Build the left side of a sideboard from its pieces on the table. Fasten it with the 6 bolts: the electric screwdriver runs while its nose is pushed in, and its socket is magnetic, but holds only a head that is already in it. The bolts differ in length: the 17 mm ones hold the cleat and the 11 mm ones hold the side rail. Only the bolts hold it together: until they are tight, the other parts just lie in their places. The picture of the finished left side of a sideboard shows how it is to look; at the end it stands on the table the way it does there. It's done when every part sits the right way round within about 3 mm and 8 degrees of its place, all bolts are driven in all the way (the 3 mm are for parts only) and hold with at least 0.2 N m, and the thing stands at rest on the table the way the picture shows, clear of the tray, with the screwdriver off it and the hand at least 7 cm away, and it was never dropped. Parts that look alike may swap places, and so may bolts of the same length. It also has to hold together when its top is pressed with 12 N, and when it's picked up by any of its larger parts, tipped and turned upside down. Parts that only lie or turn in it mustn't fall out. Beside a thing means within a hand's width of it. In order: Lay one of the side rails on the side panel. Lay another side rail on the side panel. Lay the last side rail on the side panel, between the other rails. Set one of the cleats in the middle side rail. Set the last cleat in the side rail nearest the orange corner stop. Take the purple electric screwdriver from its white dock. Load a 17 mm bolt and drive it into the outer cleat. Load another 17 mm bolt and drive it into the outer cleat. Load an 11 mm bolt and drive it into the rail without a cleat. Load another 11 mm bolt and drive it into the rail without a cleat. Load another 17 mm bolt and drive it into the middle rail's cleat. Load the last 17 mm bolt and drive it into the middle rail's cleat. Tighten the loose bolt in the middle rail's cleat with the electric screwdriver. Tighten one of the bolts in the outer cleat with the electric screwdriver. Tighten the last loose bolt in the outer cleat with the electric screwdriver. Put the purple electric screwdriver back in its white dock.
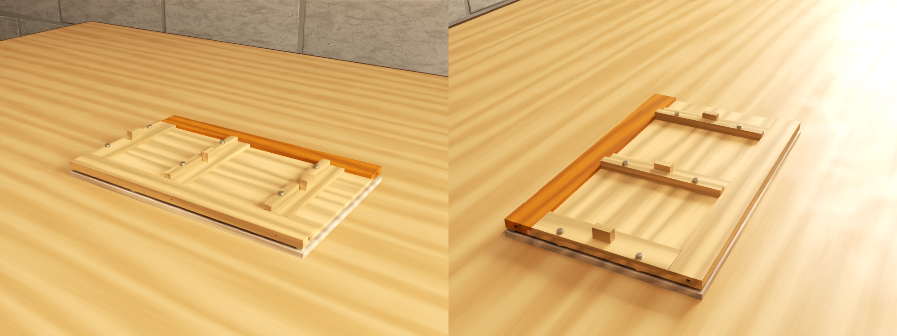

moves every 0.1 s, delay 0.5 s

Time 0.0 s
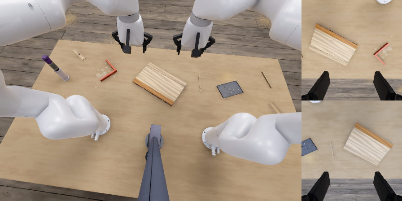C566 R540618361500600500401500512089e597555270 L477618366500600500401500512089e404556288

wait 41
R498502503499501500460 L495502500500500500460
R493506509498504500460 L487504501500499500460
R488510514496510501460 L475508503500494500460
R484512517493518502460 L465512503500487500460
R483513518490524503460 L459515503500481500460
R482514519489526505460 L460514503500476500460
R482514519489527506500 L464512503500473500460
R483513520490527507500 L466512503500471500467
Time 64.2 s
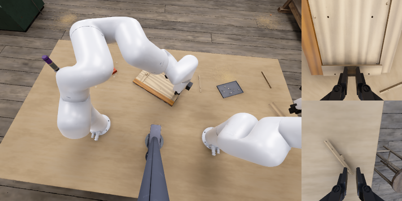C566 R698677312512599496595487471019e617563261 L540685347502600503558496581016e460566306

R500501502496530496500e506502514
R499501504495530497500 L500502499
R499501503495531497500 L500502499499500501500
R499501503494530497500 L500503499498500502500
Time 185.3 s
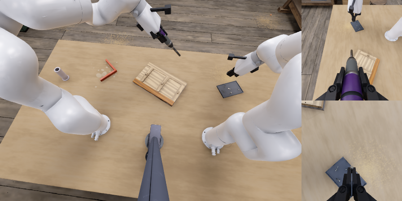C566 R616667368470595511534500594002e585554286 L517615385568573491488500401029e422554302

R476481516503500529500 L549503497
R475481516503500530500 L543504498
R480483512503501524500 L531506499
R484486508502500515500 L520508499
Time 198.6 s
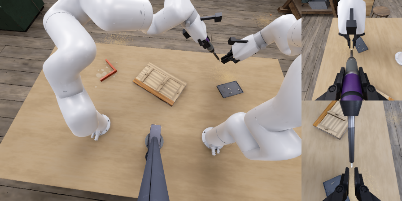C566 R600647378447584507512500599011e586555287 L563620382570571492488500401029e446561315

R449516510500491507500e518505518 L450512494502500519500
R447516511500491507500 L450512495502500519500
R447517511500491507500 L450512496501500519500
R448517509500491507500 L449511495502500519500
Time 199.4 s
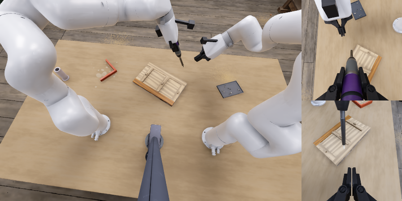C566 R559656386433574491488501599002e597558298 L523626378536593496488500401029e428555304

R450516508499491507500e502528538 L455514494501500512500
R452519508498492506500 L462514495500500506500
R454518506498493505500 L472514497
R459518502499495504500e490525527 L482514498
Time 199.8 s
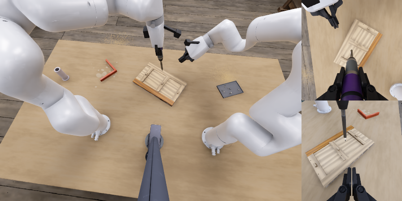C566 R538662390428566481475501597002e605567313 L502630376511599499488501401029e422554300

R469514501500497503500 L493511499
R477511498 L497509500
R488509497 L500505500
R493505497
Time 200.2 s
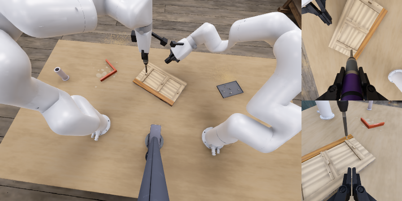C566 R518669393425559470463501593002e604579329 L486636375501600500488500401029e416554295

R496504498 L500500500
R498501500
hold
hold
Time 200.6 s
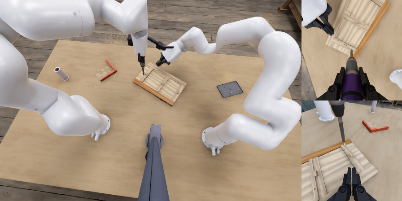C566 R508674392425557467460500592002e601585334 L484640374501600500488500401029e416554295

hold
hold
hold
hold
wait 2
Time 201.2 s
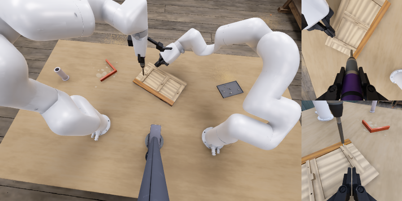C566 R507675392425557468461500592002e601585335 L484641374501600500488500401029e416554295

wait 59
R499500499
R493503497 L501503500
R485506493 L503507499
R478510490 L503509498
R477512490e496510508 L502506499
R481513491 L500504500
R487512494e501511507 L500504500
R495509499 L500503501
R498508500 L500502500
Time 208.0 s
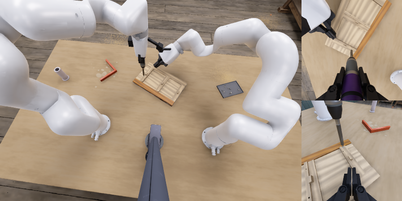C566 R503677390425557468460500592002e600587336 L485643374500600500488500401029e417554296

R500504501 L500502500
R500503500
R501503500 L500501500
R500503500 L499500500
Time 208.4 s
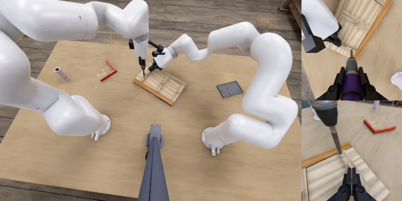C566 R496682387425557468461500592002e599591339 L485645374501600500488500401029e417554296

hold
L500500500
hold
hold
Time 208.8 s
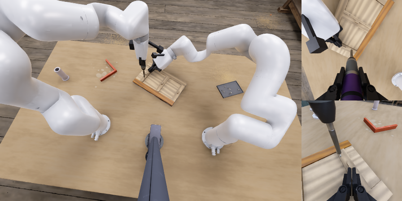C566 R496684387425557468461500592002e599592339 L485646374501600500488500401029e417554296

L500500500
hold
L500501500
L500502501
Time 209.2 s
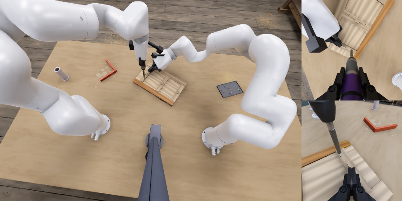C566 R496684387424557468461500592000e599592340 L485646374501600500488500401029e417554296

R501501499500500500497
hold
hold
hold
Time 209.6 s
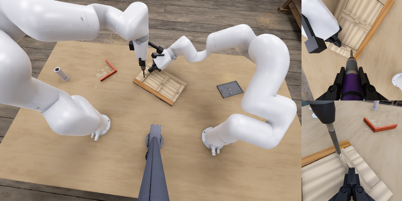C566 R496684387424557468461500592000e599592340 L485647374501600500488500401029e417554296

hold
hold
hold
hold
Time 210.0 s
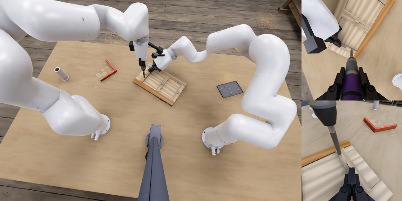C566 R496684387424557468461499592000e600592340 L485647374501600500488500401029e418554297

hold
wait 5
R501502499 L500500500
R501503499 L500501500
R501504499 L500503499
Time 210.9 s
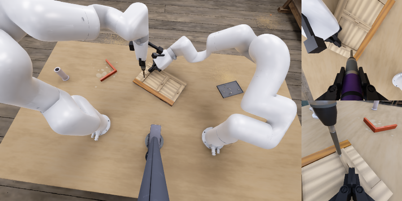C566 R496684387424557468461499592000e600592340 L485647374501600500488500401029e418554297

L500503499
L500503499
L500503499
R501503499
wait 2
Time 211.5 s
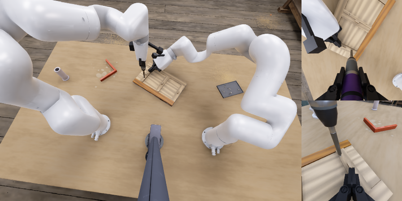C566 R496684387424557468461499592000e600592340 L485648374501600500488500401029e418554297

L499500500
hold
hold
L500500500500500501500
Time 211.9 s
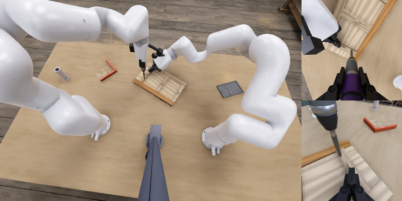C566 R496684387424557468461499592000e600592340 L485649373501600500488500401029e418554297

hold
hold
hold
hold
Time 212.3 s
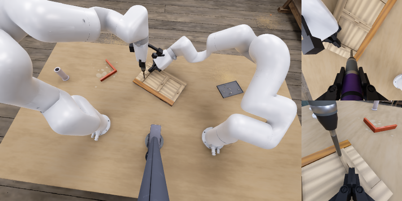C566 R496684387424557468461499592000e600592340 L485649373501600500488500401029e418554297

L500501500
L499502500
hold
hold
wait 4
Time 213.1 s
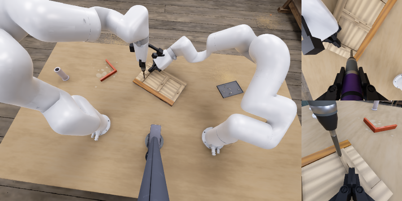C566 R496684387424557468461499592000e600592340 L485649374501600500488500401029e418554297

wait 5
L499503500
L499505499
L499506498
L498506498
L498506498
hold
hold
L498506499
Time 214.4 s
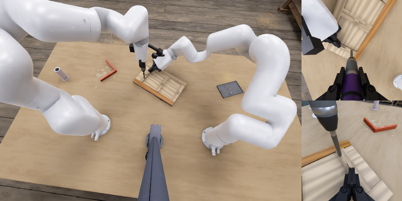C566 R496684387424557468461499592000e600592340 L485650373501600500488500401029e418554297

hold
hold
hold
hold
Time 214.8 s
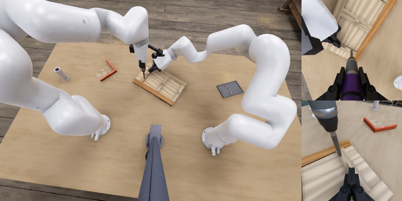C566 R496684387424557468461499592000e600592340 L485650373501600501488501401029e418554297

L498506499
hold
L498506498
hold
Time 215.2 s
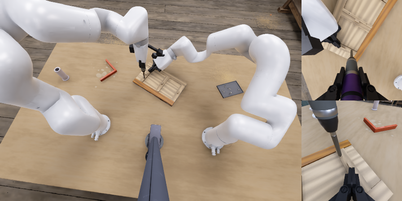C566 R496684387424557468461499592000e600592340 L485650373501600500488501401029e418554297

hold
L498506499
hold
hold
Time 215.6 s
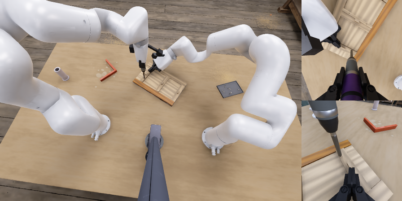C566 R496684387424557468461499592000e600592340 L485650373501600500488500401029e418554297

hold
hold
L498505499
L498503499
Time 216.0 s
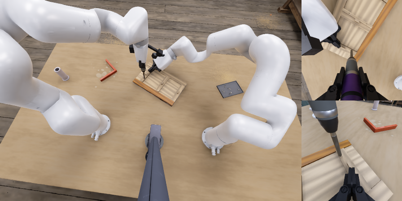C566 R496684387424557468461499592000e600592340 L485650373501600500488501401029e418554297

L499501499
L499501500
L499501500
hold
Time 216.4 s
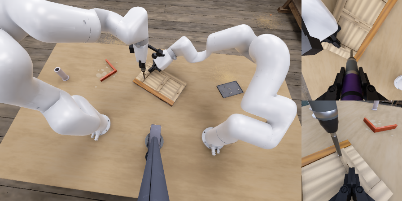C566 R496684387424557468461499592000e600592340 L485651373501600500488501401029e418554297

L499502500
hold
hold
hold
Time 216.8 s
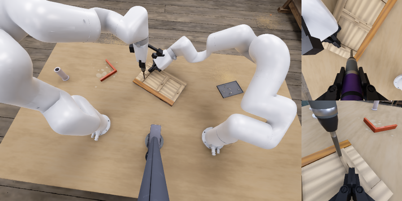C566 R496684387424557468461499592000e600592340 L485650373501600500488500401029e418554297

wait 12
R501503500499500499505 L499501500
R500501500 L498500500500500499500
R503497501 L496500500500500497500
R509491504 L492500501499500495500
R519483507 L489500501499500492500
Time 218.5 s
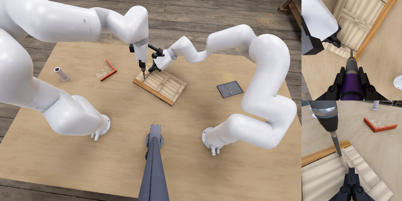C566 R496684387424557468461499592000e600592340 L485650374501600500488500401029e418554297

R531477507501501499500 L486501501499500489500
R542477504502502496500e514473476 L484501502498500488500e480503492
R546484500503505491500 L484502502498500487500
R541492493504506488500e499463467 L485502502498500488500
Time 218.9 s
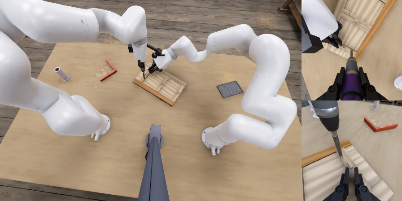C566 R497683388425557468461500592011e600591339 L483650374505600500488500401029e416554296

R542497490505508485500 L486503501499500488500
R542499491505508484500 L487502502499500490500
R541502489504508483500e484469464 L490501501499500492500
R541503489504508483500 L492498501499500493500
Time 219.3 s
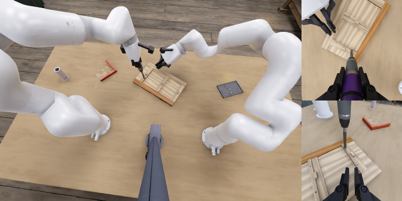C566 R512675389427562472464500593011e606581330 L477651374522598497488500401029e409555292

R541502489503509483500 L493495502499500494500
R543503489503509483500e475480466 L494491502499500496500
R542503489503508483500 L497485501
R541504488502508483500 L504477501500500499500
